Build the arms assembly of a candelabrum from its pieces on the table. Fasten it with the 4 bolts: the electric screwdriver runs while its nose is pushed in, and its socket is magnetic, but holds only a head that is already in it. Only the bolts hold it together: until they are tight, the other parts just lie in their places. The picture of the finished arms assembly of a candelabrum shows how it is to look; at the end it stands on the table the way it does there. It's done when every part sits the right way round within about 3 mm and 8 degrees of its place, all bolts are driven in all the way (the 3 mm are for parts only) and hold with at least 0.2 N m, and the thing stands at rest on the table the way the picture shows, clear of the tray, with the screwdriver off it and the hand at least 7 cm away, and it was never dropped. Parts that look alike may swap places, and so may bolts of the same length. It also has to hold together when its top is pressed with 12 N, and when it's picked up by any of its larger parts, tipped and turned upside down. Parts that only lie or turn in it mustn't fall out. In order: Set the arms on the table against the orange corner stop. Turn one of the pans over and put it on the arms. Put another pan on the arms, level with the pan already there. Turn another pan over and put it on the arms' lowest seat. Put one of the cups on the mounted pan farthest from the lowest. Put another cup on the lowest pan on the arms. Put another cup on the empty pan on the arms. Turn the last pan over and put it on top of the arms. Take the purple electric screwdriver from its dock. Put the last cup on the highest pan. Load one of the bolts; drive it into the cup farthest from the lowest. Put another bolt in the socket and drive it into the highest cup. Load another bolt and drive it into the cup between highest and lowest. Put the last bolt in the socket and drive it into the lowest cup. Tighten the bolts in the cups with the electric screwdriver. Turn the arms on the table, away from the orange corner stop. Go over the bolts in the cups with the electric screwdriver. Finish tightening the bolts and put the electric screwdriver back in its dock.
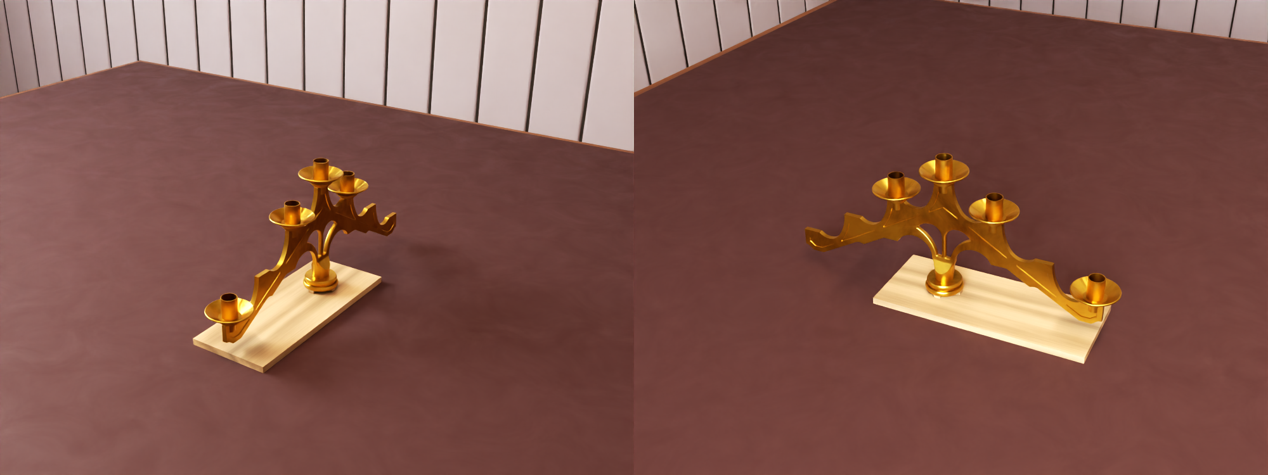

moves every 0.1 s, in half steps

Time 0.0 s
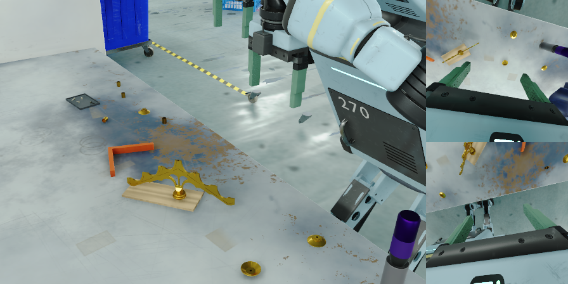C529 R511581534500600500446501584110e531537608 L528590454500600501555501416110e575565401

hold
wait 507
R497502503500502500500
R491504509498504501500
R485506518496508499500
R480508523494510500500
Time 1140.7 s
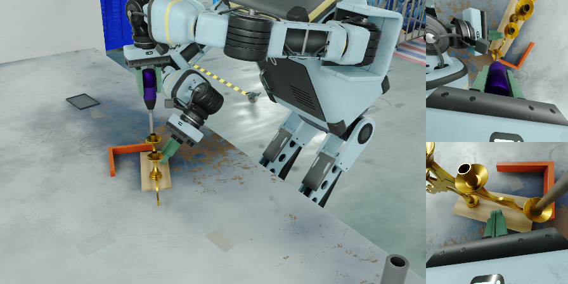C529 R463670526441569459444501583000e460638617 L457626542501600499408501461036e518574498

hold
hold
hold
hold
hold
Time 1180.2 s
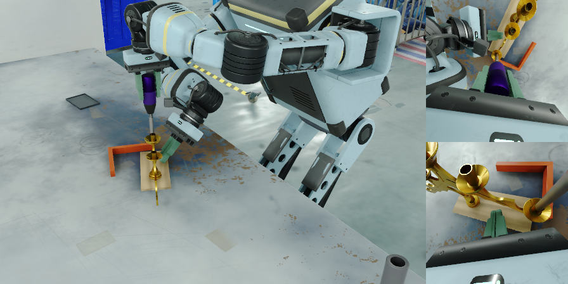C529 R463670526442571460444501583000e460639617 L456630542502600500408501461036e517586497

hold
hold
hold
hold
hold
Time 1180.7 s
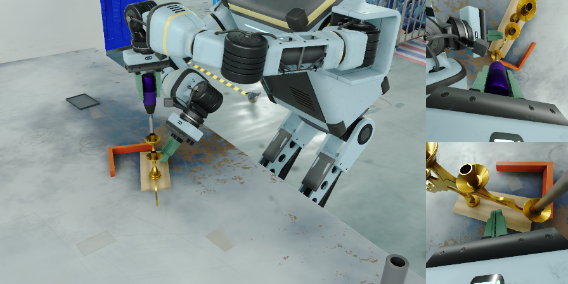C529 R463670526442571460444501583000e460639617 L456630542502600499408501461036e517586498

hold
hold
hold
hold
hold
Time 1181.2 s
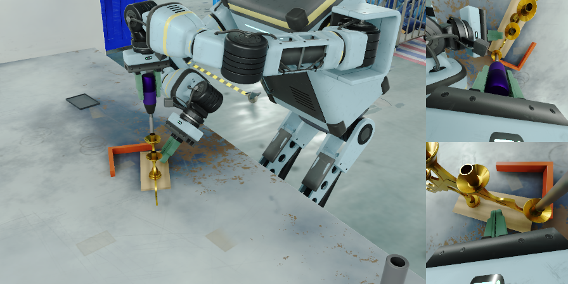C529 R463670526442571460444501583000e460639617 L457630542502600500408502461036e517586498

hold
hold
hold
hold
hold
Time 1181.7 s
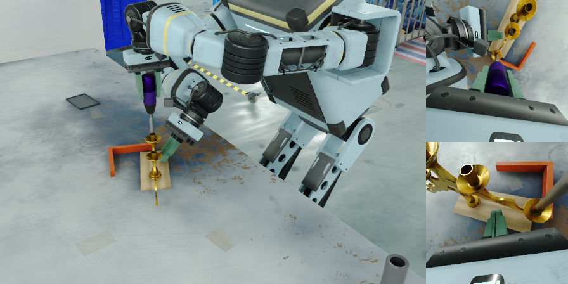C529 R463670526442571460444501583000e460639617 L457630542502600500408502461036e517586497

hold
hold
hold
hold
hold
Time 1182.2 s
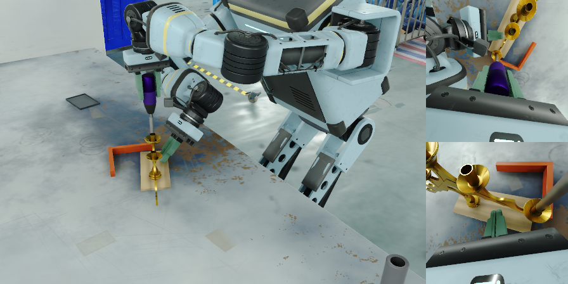C529 R463670526442571460444501583000e460639617 L457630542502600500408502461036e517586498

hold
hold
hold
hold
hold
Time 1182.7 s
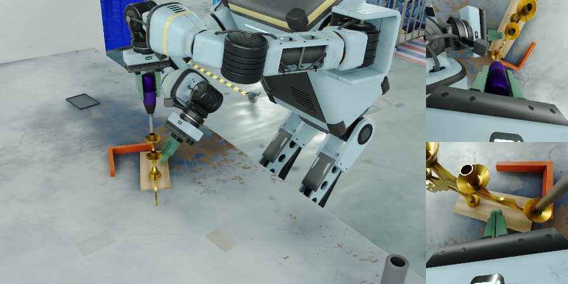C529 R463670526442571460444501583000e460639617 L456630542502600500408501461036e517586498

hold
hold
hold
hold
hold
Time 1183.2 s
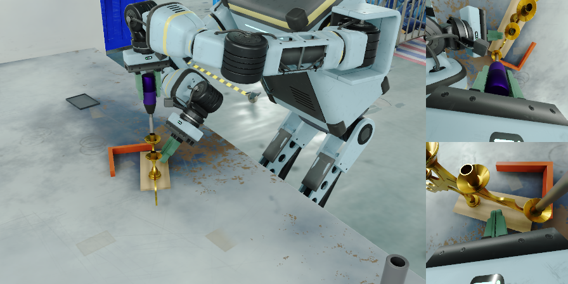C529 R463670526442571460444501583000e460639617 L457630542502600499408501461036e517586498

hold
hold
hold
hold
hold
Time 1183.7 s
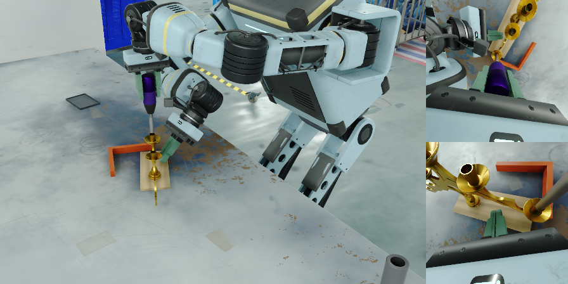C529 R463670526442571460444501583000e460639617 L456630542502600499408501461036e517586498

hold
hold
hold
hold
hold
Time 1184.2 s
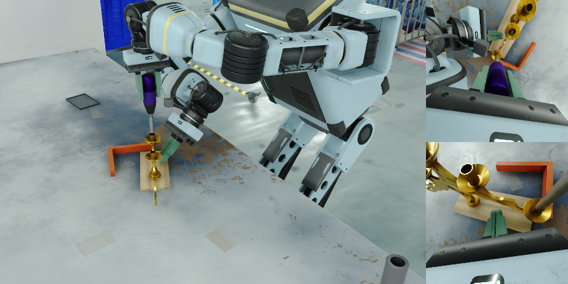C529 R463670526442571460444501583000e460639617 L457630542502600500408502461036e517586498

hold
hold
hold
hold
hold
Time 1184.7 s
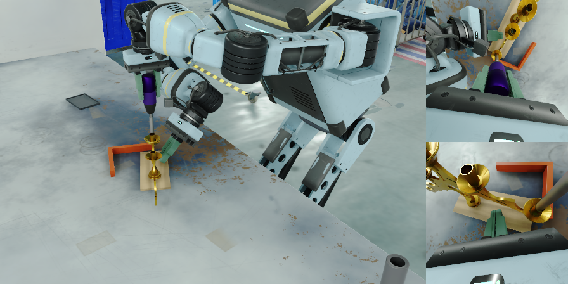C529 R463670526442571460444501583000e460639617 L457630542502600499408502461036e517586498

hold
hold
hold
hold
hold
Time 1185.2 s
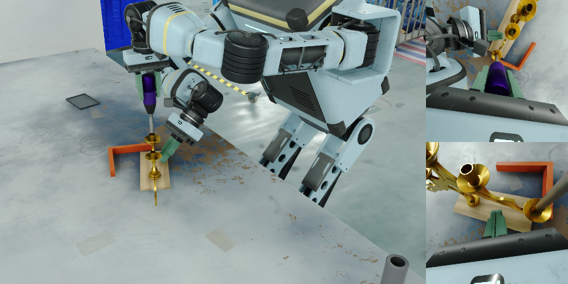C529 R463670526442571460444501583000e460639617 L457630542502600499408502461036e517586498

hold
hold
hold
L500500500
L500506500
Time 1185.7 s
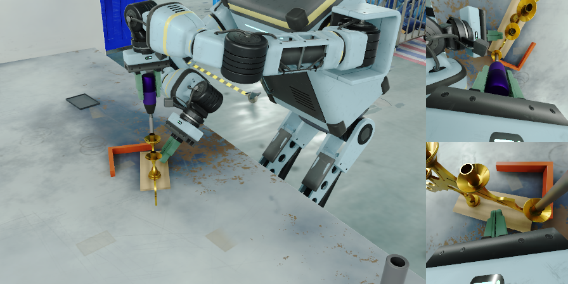C529 R463670526442571460444501583000e460639617 L457630542502600499408501461036e517586498

L500514500
hold
L499502498
L500496500
L500498500
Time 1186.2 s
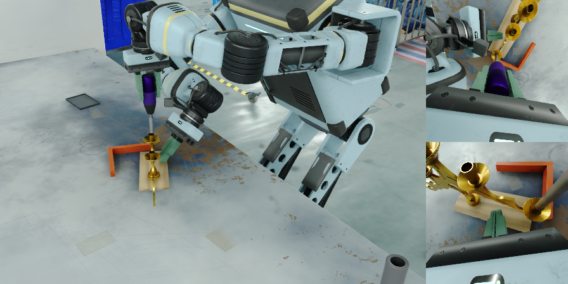C529 R463670527442571460444500583000e460639617 L456630542502600499408501460036e517586498

hold
hold
hold
Le497536505
hold
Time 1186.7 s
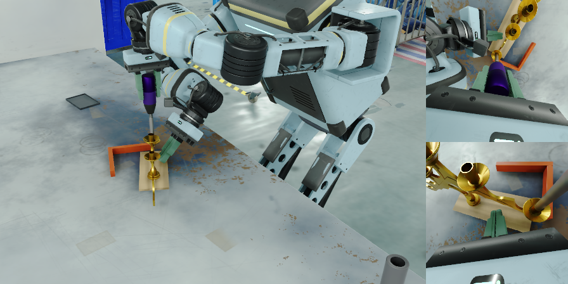C529 R463670526442571460444501583000e460638617 L456630542502600499408501461036e516589498

hold
hold
hold
hold
hold
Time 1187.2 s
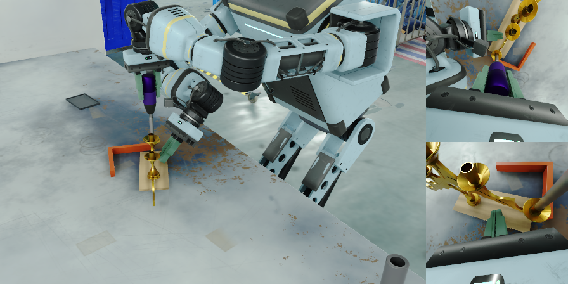C529 R463670526442571460444500583000e460638617 L457630542502600499408501461036e516590498

hold
hold
hold
hold
hold
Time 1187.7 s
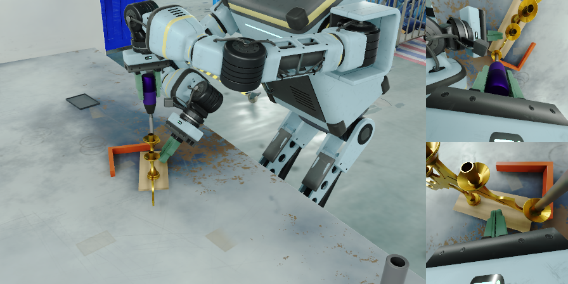C529 R463670526442571460444500583000e460638617 L456630542502600499408501461036e516590498

hold
hold
hold
hold
hold
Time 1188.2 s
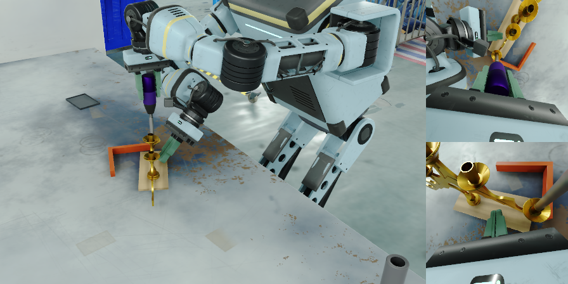C529 R463670526442571460444500583000e460638617 L457630542502600499408501461036e516590498

hold
hold
hold
hold
hold
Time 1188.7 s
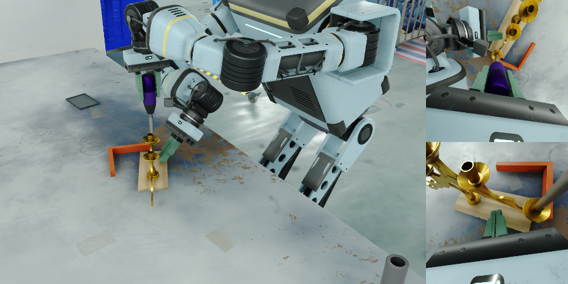C529 R463670526442571460444500583000e460638617 L457630542502600499408501461036e516590498

hold
hold
hold
hold
hold
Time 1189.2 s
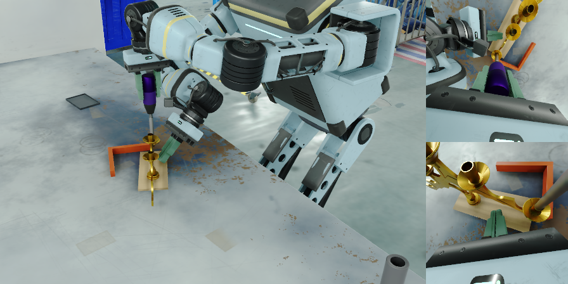C529 R463670526442571460444500583000e460638617 L456630542502600499408501461036e516590498

hold
hold
hold
hold
hold
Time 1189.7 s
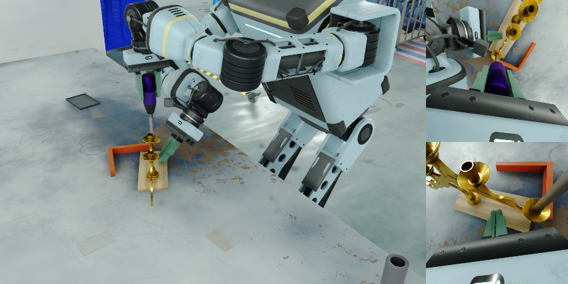C529 R463670526442571460444500583000e460638617 L457630542502600499408501461036e516590498

hold
hold
hold
hold
hold
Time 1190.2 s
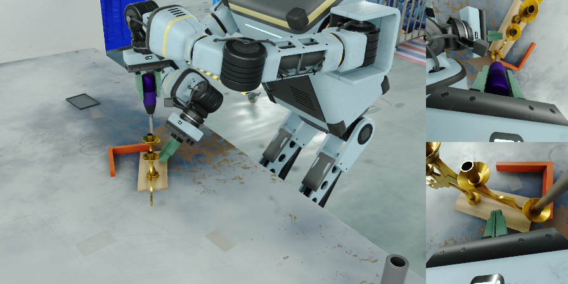C529 R463670526442571460444500583000e460638617 L457630542502600499408501461036e516590498

hold
hold
hold
hold
hold
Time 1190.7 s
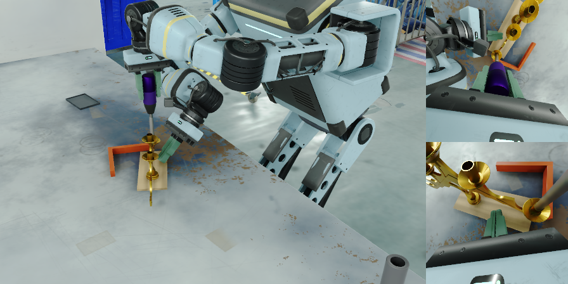C529 R463670526442571460444500583000e460638617 L457630542502600499408501461036e516590498

hold
hold
hold
hold
hold
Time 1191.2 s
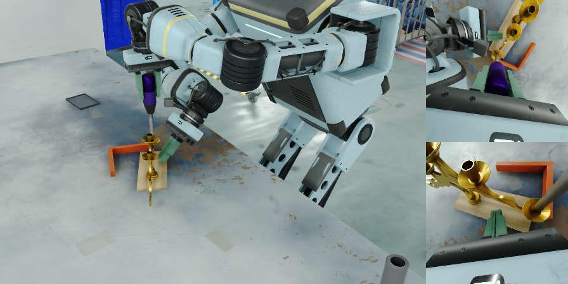C529 R463670526442571460444500583000e460638617 L457630542502600499408501461036e516590498

hold
hold
hold
hold
hold
